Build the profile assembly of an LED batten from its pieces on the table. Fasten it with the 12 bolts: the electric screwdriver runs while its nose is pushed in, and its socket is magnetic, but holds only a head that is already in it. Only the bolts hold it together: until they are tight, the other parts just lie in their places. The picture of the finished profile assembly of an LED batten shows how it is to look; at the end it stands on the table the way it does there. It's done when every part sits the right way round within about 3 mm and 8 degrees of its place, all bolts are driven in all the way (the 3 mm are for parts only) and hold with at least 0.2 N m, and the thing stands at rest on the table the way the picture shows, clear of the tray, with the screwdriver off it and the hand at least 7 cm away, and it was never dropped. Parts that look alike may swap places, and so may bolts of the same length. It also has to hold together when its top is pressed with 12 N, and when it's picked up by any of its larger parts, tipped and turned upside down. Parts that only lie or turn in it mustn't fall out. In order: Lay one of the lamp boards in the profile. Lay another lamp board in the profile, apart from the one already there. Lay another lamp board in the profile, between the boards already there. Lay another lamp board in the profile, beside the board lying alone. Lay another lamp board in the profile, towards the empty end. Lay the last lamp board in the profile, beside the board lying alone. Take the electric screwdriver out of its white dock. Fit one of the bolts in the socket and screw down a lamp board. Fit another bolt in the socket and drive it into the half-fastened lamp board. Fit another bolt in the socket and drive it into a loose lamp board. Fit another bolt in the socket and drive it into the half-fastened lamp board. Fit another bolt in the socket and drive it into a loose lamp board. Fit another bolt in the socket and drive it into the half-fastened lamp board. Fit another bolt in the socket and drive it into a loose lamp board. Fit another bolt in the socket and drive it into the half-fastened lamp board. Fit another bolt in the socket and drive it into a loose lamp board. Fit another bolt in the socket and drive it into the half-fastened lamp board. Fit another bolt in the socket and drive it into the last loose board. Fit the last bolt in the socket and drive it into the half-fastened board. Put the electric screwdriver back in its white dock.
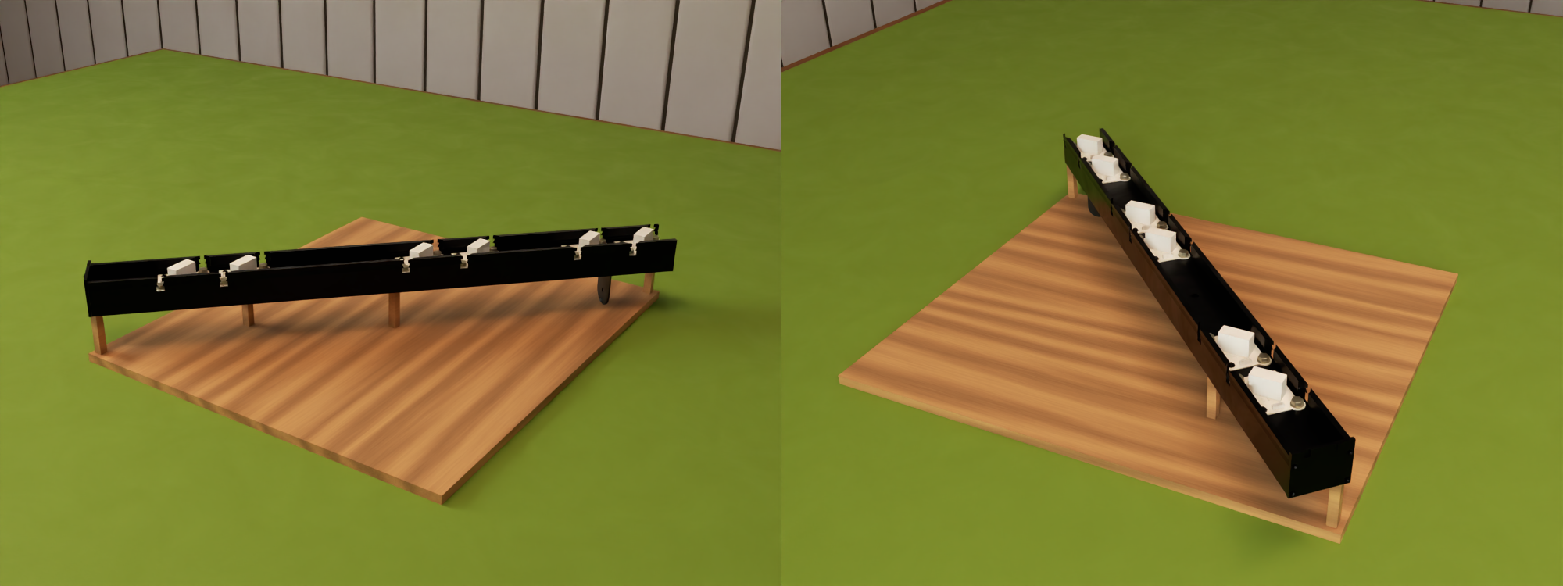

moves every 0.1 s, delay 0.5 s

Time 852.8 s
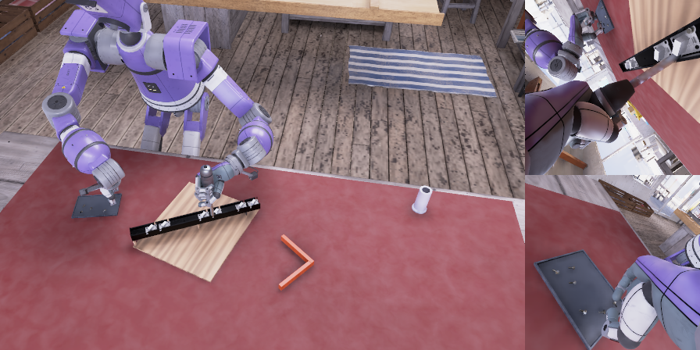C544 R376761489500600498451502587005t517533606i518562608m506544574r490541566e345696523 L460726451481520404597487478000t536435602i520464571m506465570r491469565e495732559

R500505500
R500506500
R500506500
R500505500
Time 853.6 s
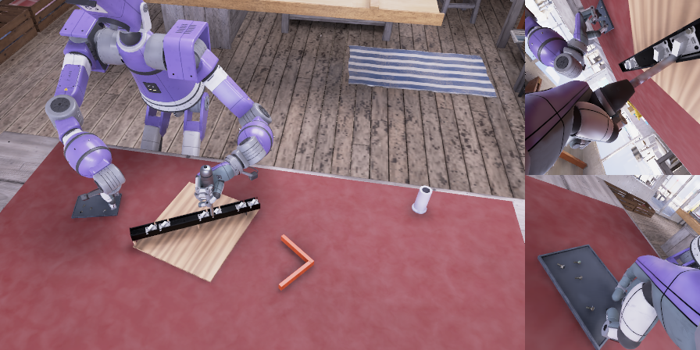C544 R375766489500600498451502587005t517533606i518562608m506544574r490541566e347699524 L460726451481520404597487478000t536435602i520464571m506465570r491469565e495732560

R500502500
R500502499
R500503499
Lm500493485
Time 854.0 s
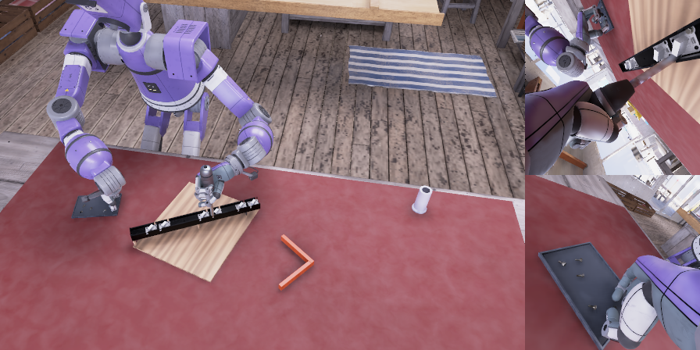C544 R375768489500600498451502587005t517533606i518562608m506544574r490541566e347700524 L460726451481520404597487478000t536435602i520464571m506465570r491469565e495732560

R500500499
L500504499r499488488
Ri500499501
hold
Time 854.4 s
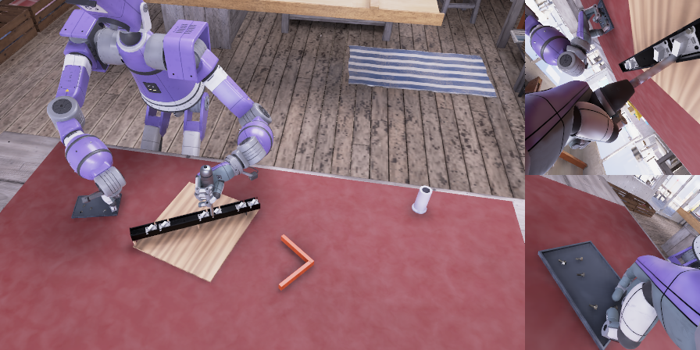C544 R375769489500600498451502587005t517533606i518562608m506544574r490541566e347700524 L460726451481520404597487478000t536435602i520464571m506465570r491469565e495732560

hold
Li503492485
hold
Rt501504500i501495500
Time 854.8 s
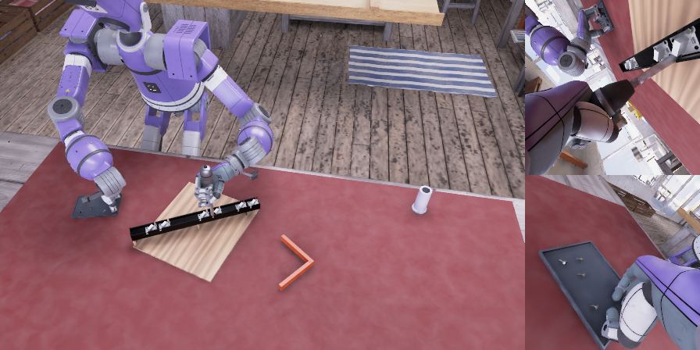C544 R375769489500600498451502587005t517533606i518562608m506544574r490541566e348700524 L460726451481520404597488478000t536435602i520464571m505465570r491469565e495732560

hold
R501500500i500495500
Rt500502500i500495500
Ri500495500 Li502492485
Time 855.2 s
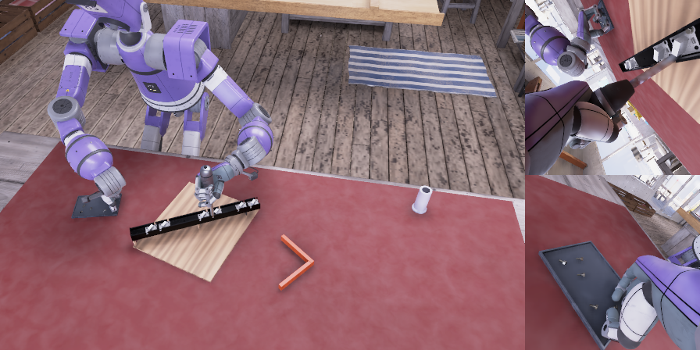C544 R375769489500600498451502587005t517533606i518561608m506544574r490541566e348700524 L460726451481520404597488478000t536435602i520464571m505465570r491469565e495732559

Rt500502500
Rt500502500
Rt499504500 Lm501493486r500488487
Ri500499499 Lt498494496
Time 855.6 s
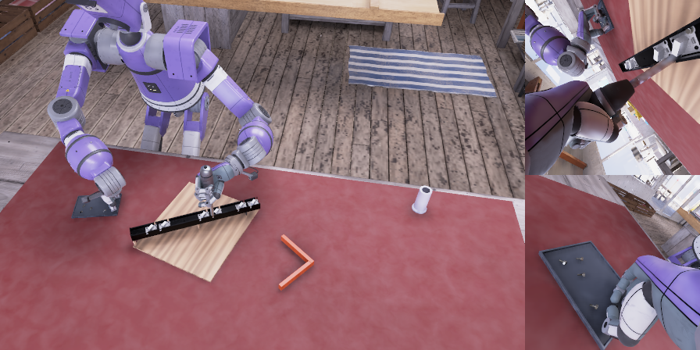C544 R375769489500600498451502587000t518536606i519557608m506544574r490541566e347700524 L460726451481520404597488478000t537435602i520464571m505465570r491469565e495732559

Rt500499500
R500500500t501501499i501496498m500500499
R500498500t501503498i501495497m500500497r500500497
R499495500i501496498
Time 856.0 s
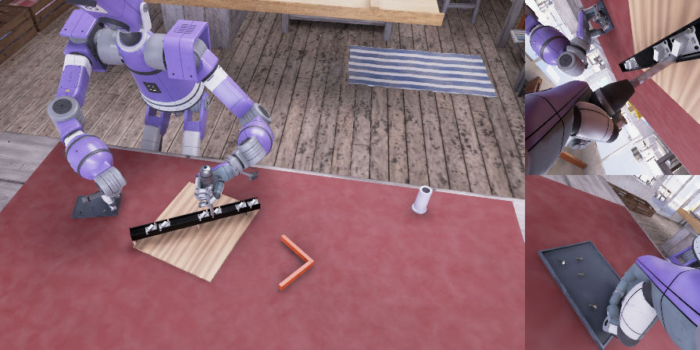C544 R375769489500600498451502587000t518538606i519552608m506544574r490541566e347700524 L460726451481520404597488478000t536435602i520464571m505465570r491469565e495732559

R499493500m500500497r500500497 Lt497494496r499488487
R501490501m500500497r500500497
R504486502m500500497
R505484503m500500497r500500497
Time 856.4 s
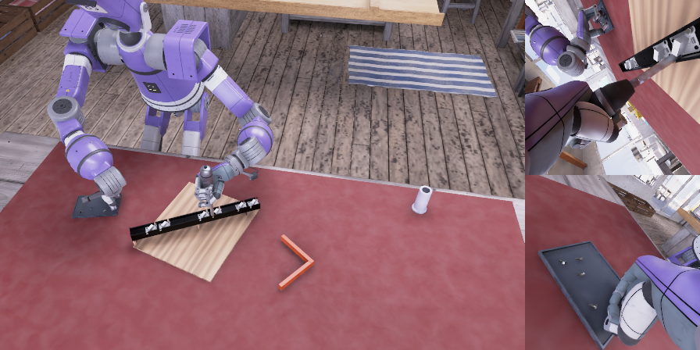C544 R375769489500600498451502587000t518539606i519552608m506544574r490541566e347700524 L460726451481520404597488478000t537435602i520464571m506465570r491469565e495732559

R504483502m500500497r500501497
R502487501m500500497 Lr498488488
R501494500
Rm500501498r500501499 Lt498495497
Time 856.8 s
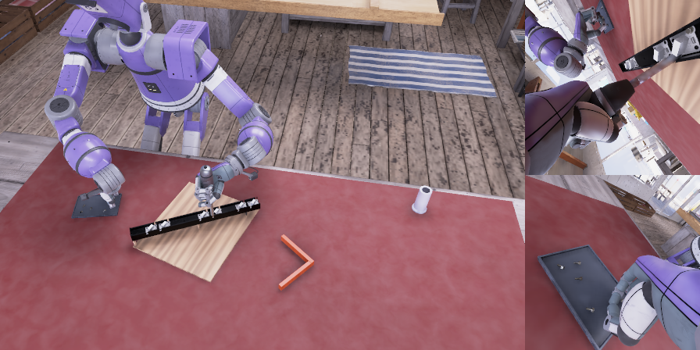C544 R375765489500600498451502587000t518539606i520552608m506544570r490541562e346699524 L460726451481520404597488478000t536434601i520464571m506465570r491469565e495732559

hold
hold
hold
Lt497495498i501492486
